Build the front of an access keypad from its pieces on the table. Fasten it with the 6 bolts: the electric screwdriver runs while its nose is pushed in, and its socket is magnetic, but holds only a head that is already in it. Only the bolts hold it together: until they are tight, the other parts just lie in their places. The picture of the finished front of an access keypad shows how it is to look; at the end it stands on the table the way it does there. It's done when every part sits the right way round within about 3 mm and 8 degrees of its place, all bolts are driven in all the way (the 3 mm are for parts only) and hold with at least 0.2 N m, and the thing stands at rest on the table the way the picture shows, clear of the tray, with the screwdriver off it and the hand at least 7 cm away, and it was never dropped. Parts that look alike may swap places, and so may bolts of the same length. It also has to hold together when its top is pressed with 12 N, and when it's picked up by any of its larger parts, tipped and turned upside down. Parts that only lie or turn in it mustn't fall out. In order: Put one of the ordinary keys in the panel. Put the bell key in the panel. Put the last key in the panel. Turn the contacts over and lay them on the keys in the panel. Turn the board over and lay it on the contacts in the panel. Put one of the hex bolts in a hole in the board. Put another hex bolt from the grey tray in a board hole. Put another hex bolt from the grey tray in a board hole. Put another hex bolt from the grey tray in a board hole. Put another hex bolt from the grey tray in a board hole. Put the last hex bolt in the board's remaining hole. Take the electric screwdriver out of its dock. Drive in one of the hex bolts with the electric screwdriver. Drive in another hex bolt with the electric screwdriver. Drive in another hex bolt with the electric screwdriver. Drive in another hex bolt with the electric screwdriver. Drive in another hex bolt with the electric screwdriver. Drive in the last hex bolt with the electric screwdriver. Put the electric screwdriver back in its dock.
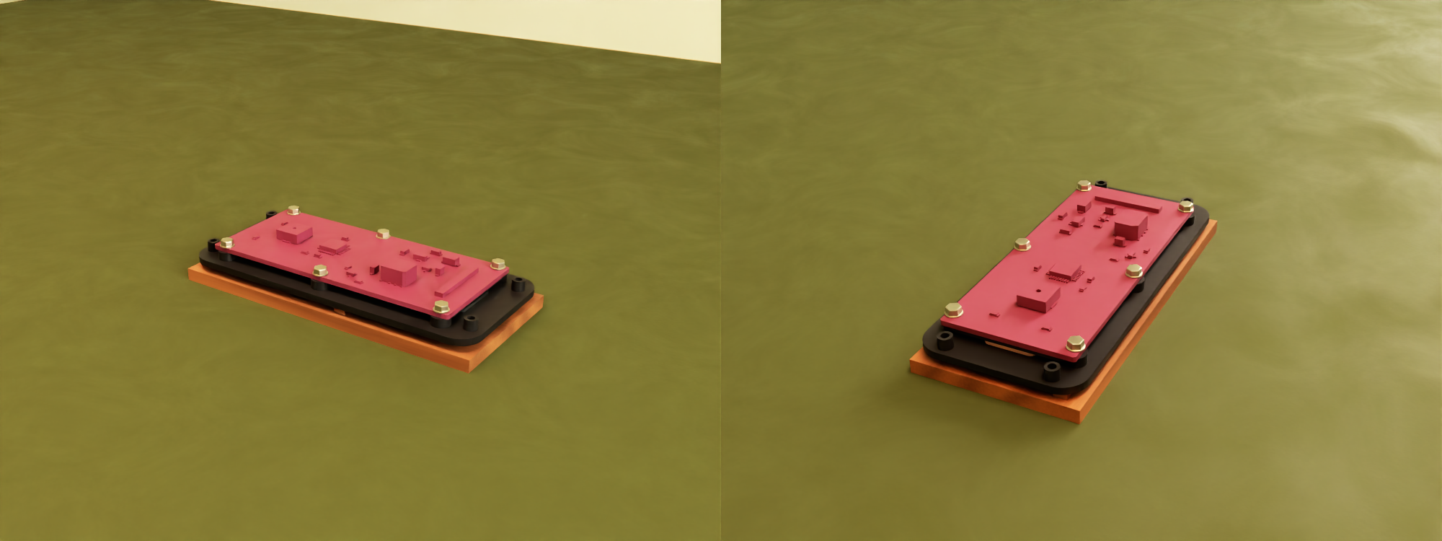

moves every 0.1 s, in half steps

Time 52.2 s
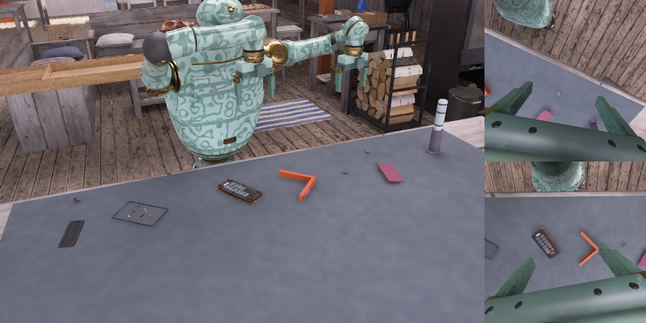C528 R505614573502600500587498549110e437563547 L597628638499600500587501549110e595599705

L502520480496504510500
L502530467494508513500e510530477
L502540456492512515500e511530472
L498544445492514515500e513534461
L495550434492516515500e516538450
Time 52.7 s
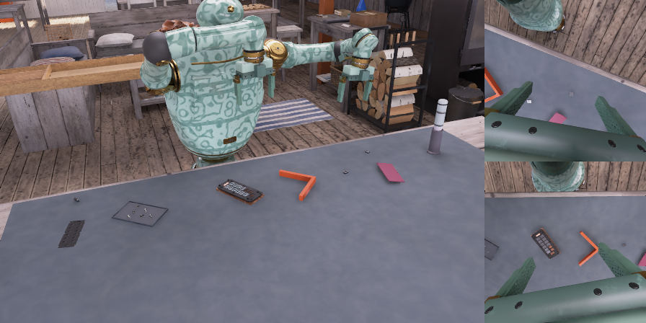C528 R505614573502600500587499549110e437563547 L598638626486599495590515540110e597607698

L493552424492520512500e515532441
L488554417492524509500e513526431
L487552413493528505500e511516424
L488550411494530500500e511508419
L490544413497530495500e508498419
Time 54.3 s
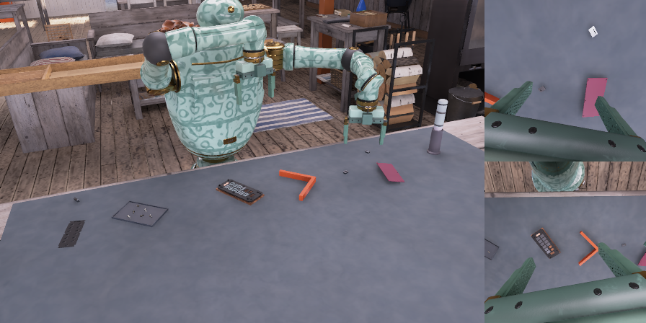C528 R505614573502600500587498549110e437563547 L599660582500600500599500486110e600605655

hold
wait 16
L499500501500500500492
R490500499500504497500 L494504497500508500500
R479500497501512496495 L487510494500518500473
R456502493505524491500 L471520485500536500500
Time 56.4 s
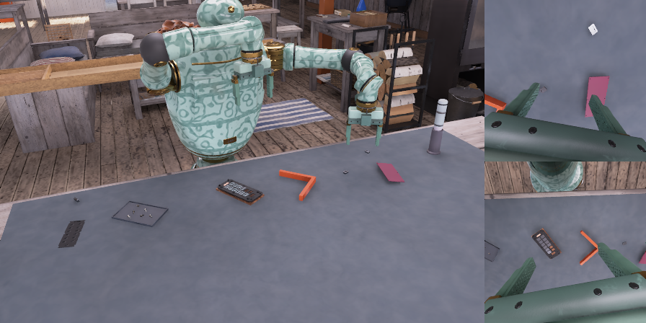C528 R503614572503600500589497545105e434563546 L598661582500600500598500480081e600606654

R433506488511538488495 L456530477499554499478
R413508486515548484500 L445536472499566499500e488520465
R402508487518552483495 L442538469500570500488
R397508486520554483500 L449538473500562500500
R396510482523556486495 L461540478500548500497
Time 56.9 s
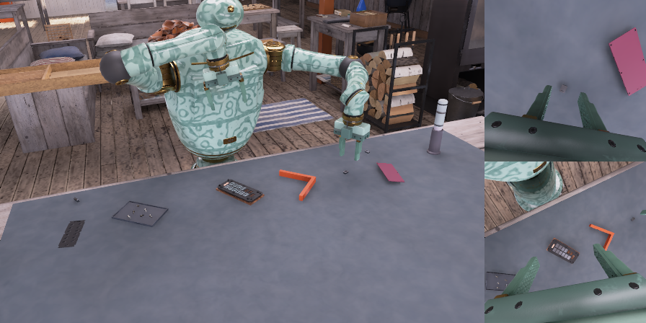C528 R480616568520598509598480503095e403575541 L585671574500600500572500431047e597612645

R396512482525556490500 L474536484499532499500
R396514485525554493495 L485530492499518499500
R397516486524552494500 L493520499
R399522484523550499496
R400526483523550504500 L501500501500500500500
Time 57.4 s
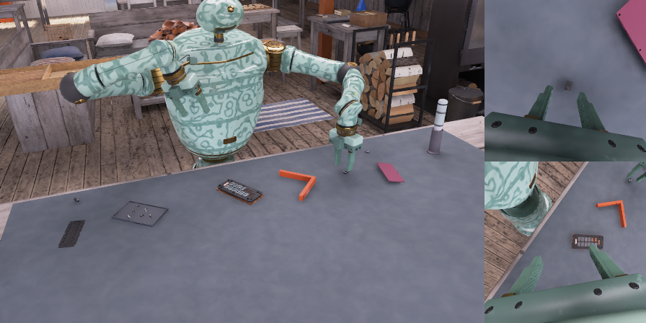C528 R453621563534593516585477452081e366592555 L581678571500600499560499420044e595617642

R399530484522550506495
R399532484519548509500
R397536483519548512496
R397538480519548512500e454542590
R398538479518548513495
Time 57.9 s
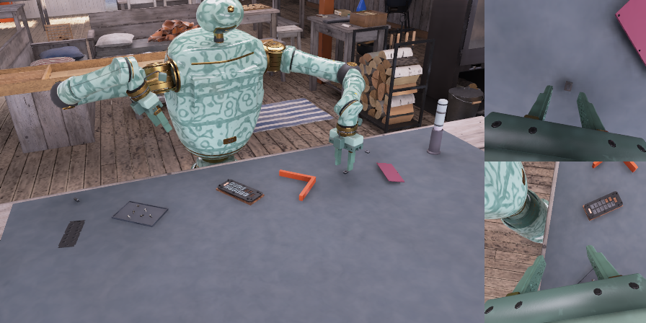C528 R426630559535592518556494417072e347604580 L581678571500600499560500420044e595617642

R398540479516548515500
R400542477515548516496e479516575
R400548477514548518500
R401552476511546521496
R402554477507546522500e493498550
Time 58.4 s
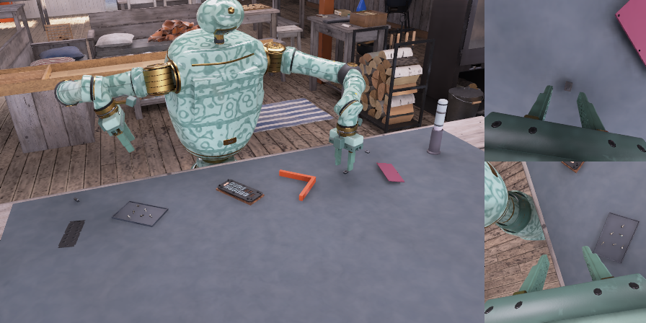C528 R399642553530594516515512402059e342608600 L581678571500600500560500420044e596617642

R403556480506546524496
R401560481503546524500
R401562481501546525496e498502536
R401562481499546526500
R403560480497546524495e500510524
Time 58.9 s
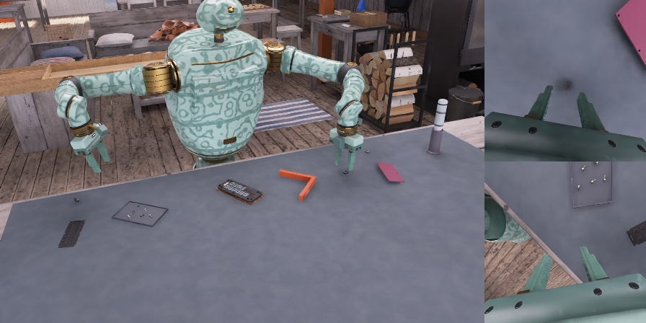C528 R374657548515598508470513405051e341608610 L581678571500600500560500420044e595617642

R401562479494546524500
R402562477493546523500e502520513
R415560481494540519500
R434552487492532515500
R459544492493520510500
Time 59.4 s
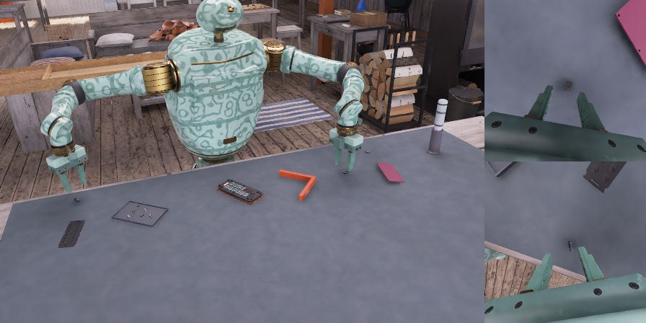C528 R352673543501600501436501423046e341613614 L581678571500600500560500420044e595617642

R481536497497508506503
R496522499
R500508500500500500495
Re501508501
hold
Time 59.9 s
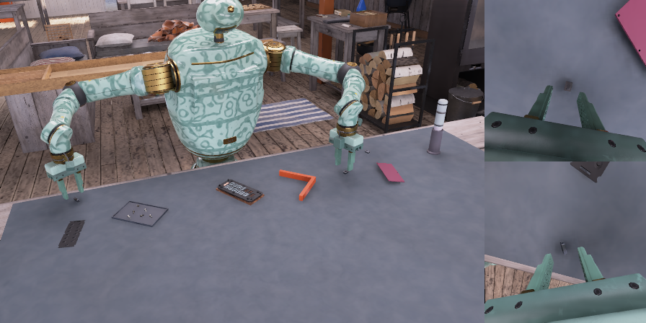C528 R350678543499600500433499426044e341615614 L581678571500600500560500420044e595617642

hold
hold
hold
hold
hold
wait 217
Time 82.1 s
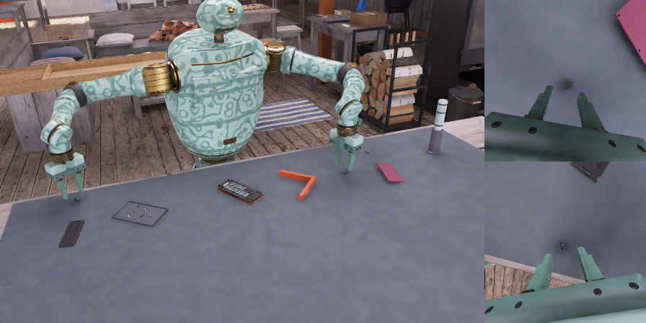C528 R350678543498600500433499426044e341615614 L581678571500600500560500420044e595617642

L500500500500500500494
L500502500
L503506500500502500494
L504510501
L504510501500502500494
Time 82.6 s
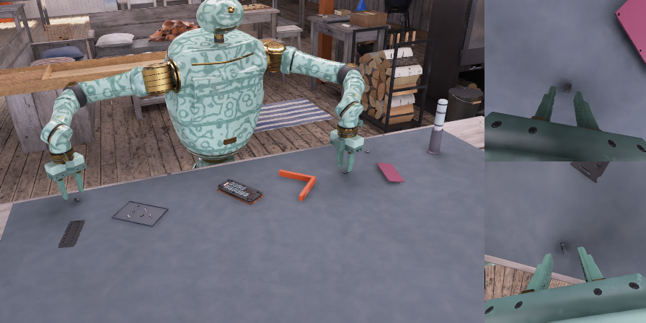C528 R350678543498600500433499426044e341615614 L581679571500600500559500420026e595618642

L504510501500502500500
L503510500
L503508500500502500500
L503508500
L501508501
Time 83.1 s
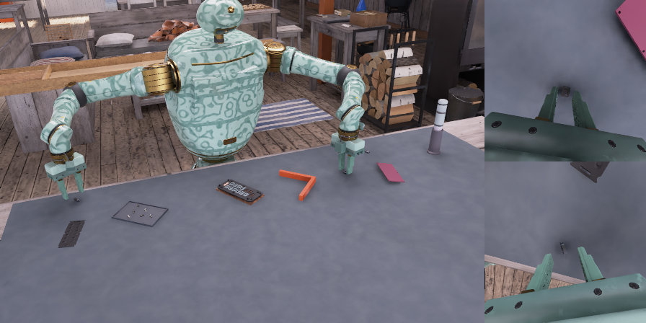C528 R350678543498600500433499426044e341615614 L582682571500600500558500419026e595619642

L500510503500500500503
L500508503
L500506500500500500496
hold
L500502500
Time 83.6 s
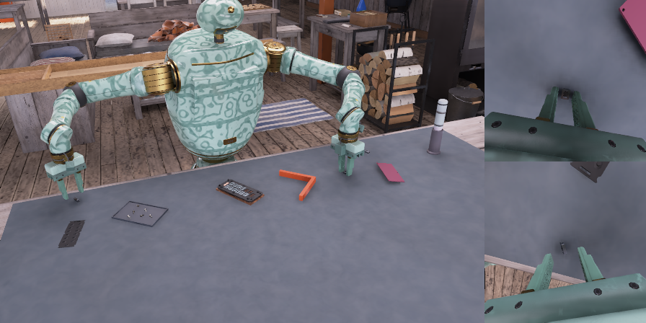C528 R350678543499600500433499426044e341615614 L582684571500600500558500419025e595620642

hold
hold
L500504500
hold
L500500500
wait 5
L500498503
L500494503
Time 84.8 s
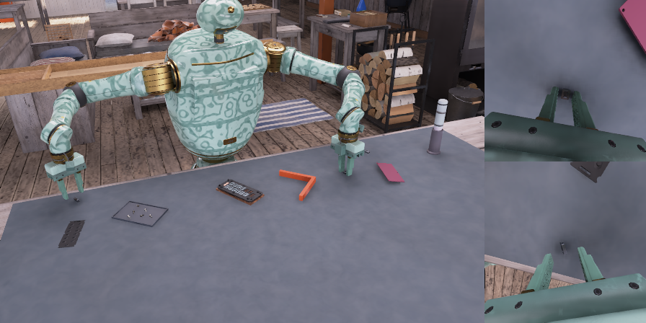C528 R350678543498600500433499426044e341615614 L582684571500600500558500419025e595620642

L500492500500500500495
hold
L500498500500500500495
hold
L499500501499500501495
